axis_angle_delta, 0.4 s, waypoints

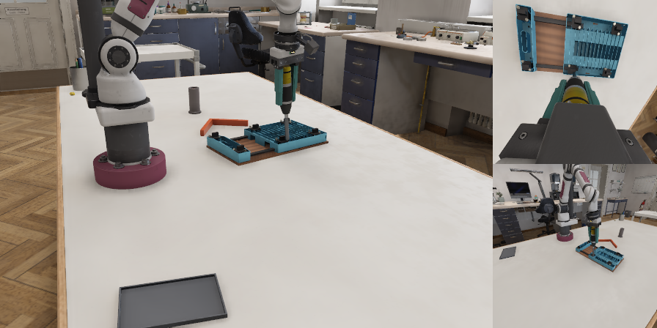R 414 -9 915, 7 12 -99, 97 21 9, 33. Camera -106 -1009 1186, 35 86 -38, 93 -38 0

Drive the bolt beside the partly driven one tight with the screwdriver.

position: -1.7 -0.2 -0.6; rotation: 0.19 -0.98 0.06 6.7; gripper: 0.1
